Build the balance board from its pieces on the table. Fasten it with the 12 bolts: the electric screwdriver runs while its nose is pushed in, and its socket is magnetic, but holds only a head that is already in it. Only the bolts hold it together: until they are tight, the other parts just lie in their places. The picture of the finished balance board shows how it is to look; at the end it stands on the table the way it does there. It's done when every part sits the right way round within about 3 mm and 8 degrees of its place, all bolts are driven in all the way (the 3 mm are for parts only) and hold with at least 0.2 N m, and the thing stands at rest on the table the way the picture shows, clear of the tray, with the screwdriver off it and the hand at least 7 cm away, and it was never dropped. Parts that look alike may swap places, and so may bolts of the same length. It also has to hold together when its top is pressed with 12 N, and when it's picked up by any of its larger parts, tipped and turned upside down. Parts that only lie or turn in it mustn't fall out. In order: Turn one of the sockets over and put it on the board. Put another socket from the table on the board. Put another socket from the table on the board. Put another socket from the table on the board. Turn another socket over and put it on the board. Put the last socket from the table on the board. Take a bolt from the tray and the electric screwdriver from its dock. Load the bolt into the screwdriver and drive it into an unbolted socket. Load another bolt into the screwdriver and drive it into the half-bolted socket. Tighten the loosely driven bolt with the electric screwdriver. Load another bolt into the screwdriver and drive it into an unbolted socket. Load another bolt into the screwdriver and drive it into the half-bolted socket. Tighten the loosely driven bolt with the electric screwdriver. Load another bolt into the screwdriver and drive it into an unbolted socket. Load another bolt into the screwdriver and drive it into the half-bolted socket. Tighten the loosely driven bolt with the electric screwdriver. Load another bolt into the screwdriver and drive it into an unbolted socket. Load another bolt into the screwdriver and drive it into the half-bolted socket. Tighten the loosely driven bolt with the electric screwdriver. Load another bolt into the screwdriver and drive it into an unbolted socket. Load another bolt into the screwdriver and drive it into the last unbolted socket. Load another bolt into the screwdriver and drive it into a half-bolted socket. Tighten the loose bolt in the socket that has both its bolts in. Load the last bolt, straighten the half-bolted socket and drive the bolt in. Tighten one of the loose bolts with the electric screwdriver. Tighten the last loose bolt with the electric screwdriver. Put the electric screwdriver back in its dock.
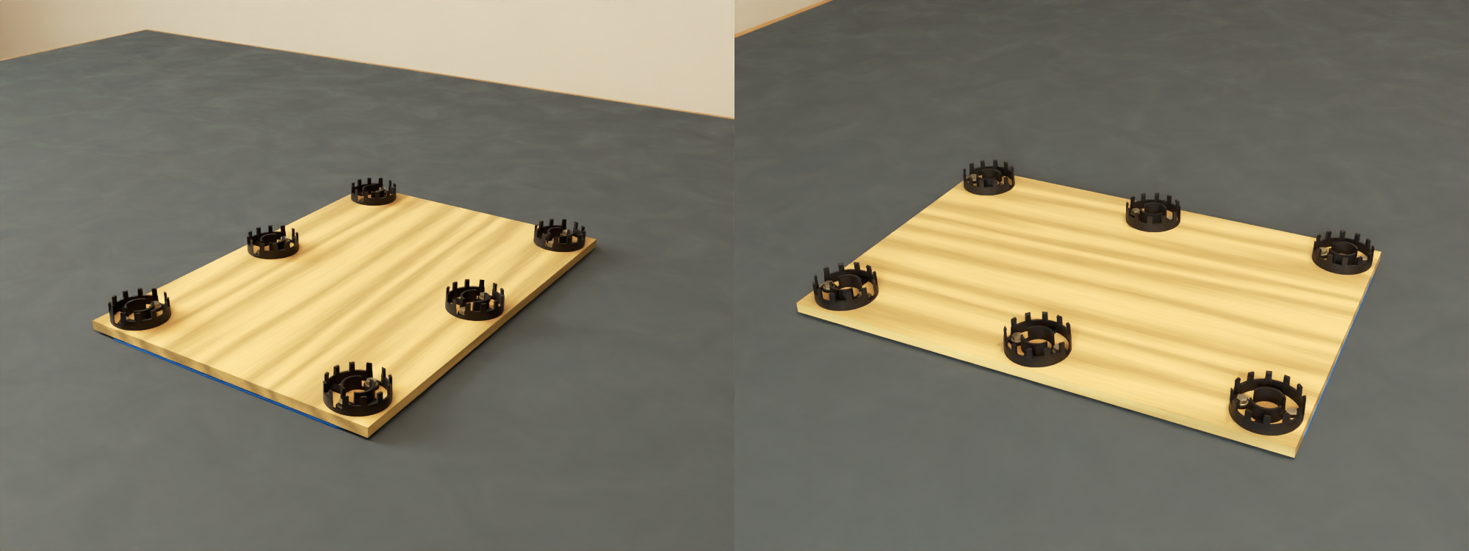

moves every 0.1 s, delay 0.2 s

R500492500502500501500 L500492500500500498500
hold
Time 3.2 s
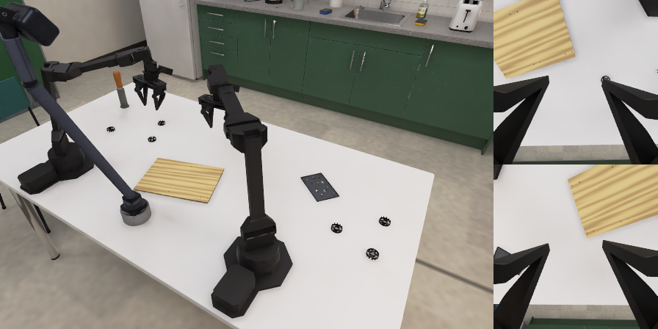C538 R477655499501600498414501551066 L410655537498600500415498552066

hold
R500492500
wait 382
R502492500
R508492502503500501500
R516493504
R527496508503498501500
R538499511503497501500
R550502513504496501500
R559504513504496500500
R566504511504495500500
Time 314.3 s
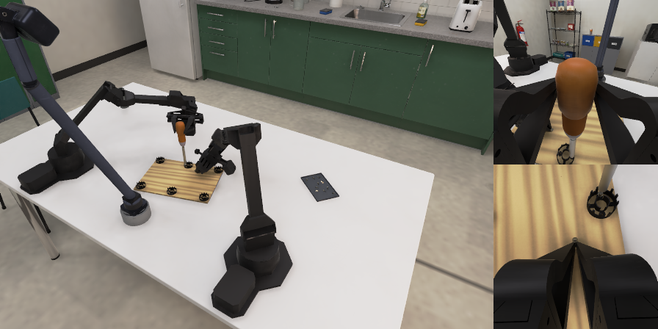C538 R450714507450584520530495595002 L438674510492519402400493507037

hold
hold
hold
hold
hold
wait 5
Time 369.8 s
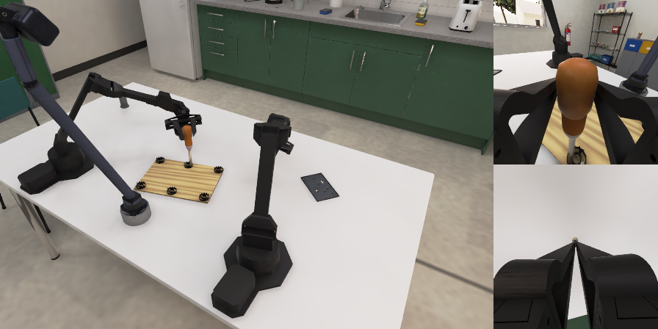C538 R525705519483596521411476538002 L446678510533520408406494465037

R454482500500521512500
R454481499500521512500
R455482498500521512500
R456483497499521512500
R457484496498521512500
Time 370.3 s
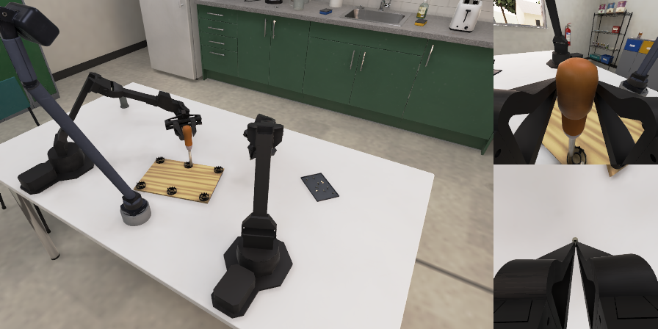C538 R505703519475594524434465567002 L446678510533520408406494465037

R458484494498521512500 L498507499
R459484492498521512500
R459485491497520512500
R460485490496520513500
R461486489496520513500
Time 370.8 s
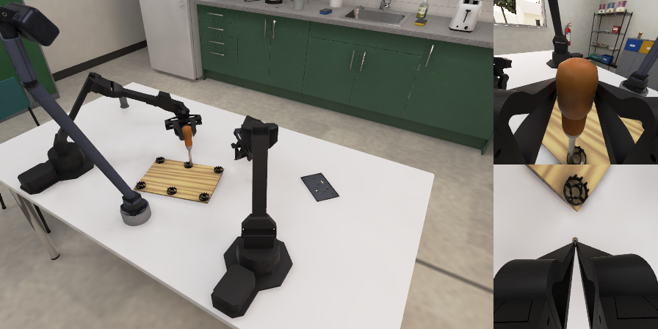C538 R490703516468591526463463585002 L446679510533520408406494465037

R462485488495521513500
R463484487495520512500
R463484486494520512500
R464484486494520512500
R465485486493520512500
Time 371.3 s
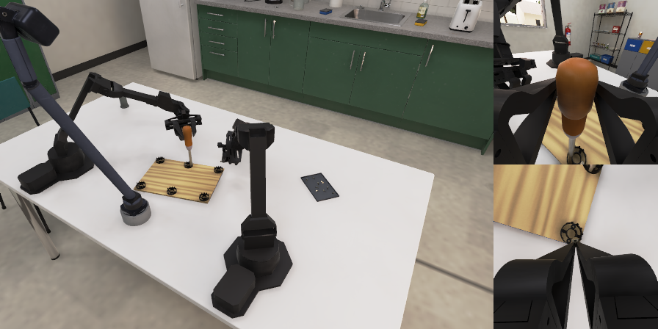C538 R476702511461588526495470595002 L446679510533520408406494465037

R466486486493519512500
R467487486493518512500
R468491486493517511500
R469500488493515509500
R470508493494512507500
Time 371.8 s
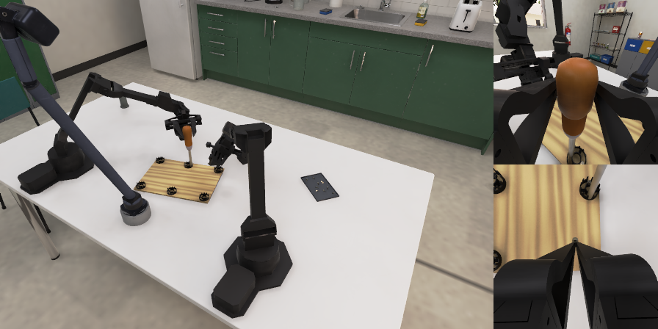C538 R464702505456586525522483596002 L446679510533520408406494465037

R472513500497508506500
R475517505499505504500
R479516507
R482512508
R485506508
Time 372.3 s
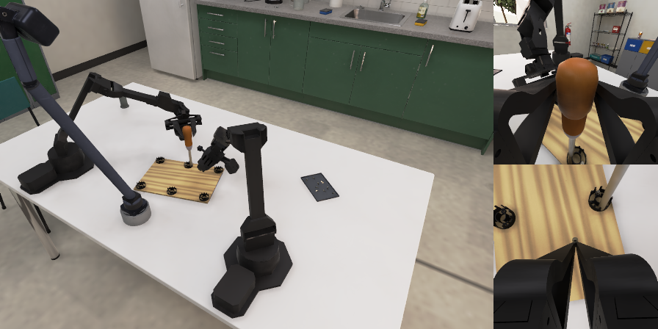C538 R454707502452584525538494592002 L446679510533520408406494465037

R489503507
R493501505502499501500
R495500503502499500500
R496499501501499500500
R496498501
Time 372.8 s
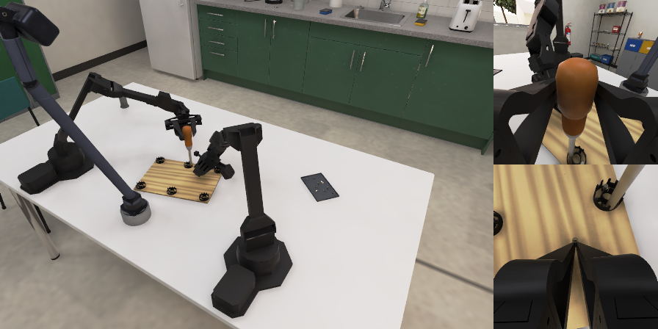C538 R450713503452584525539495592002 L446679510533520408406494465037

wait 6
L499502499501501500500
L500489499501500498500
L501478499501500495500
L501472499
L501469499501500494500
L501465499
L501459499
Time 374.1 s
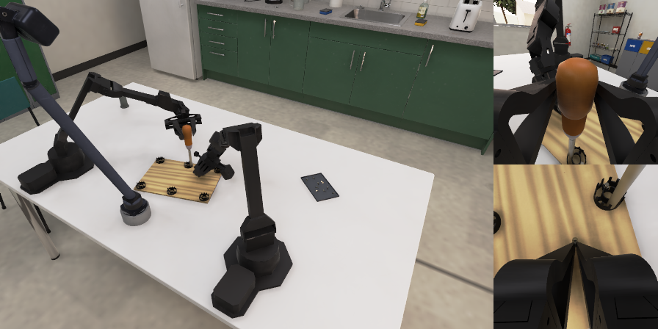C538 R450713503452584525539495592002 L446678510533520408406494465037

L501453499
L501448499
L501450499500500493500
L501457499
hold
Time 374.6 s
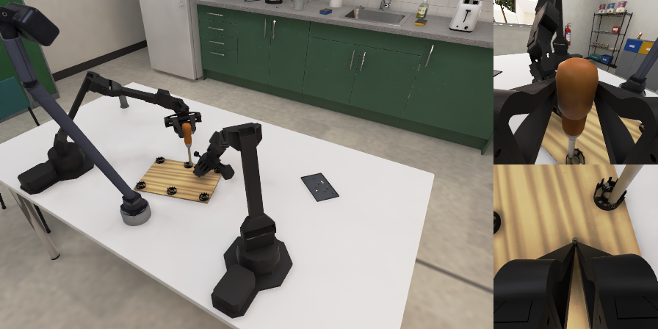C538 R450713503452584525539495592002 L446673509533520408407493465037

hold
hold
hold
hold
hold
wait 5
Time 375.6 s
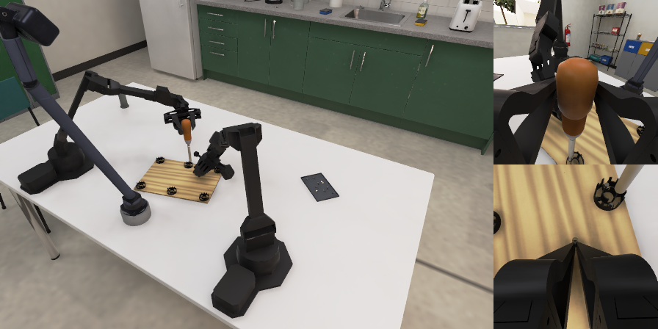C538 R450713503452584525539495592002 L447671510533520408406494465037

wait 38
L498472500
L494474502500500494500
L490476505500500495500
L486476509
L484476512
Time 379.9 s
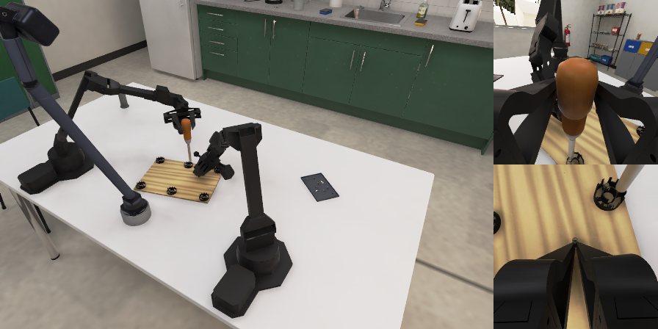C538 R450713503452584525539495592002 L446670510533520408406494466037

L483475513
L485477510
L488480506
L492486501501500495500
L497493497500501497500
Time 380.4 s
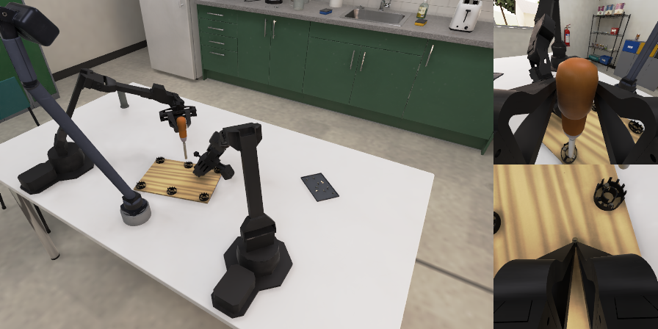C538 R450713503452584525539495592002 L441670513533520408406494465037

L499495496
L501494496499500497500
hold
L501493496
hold
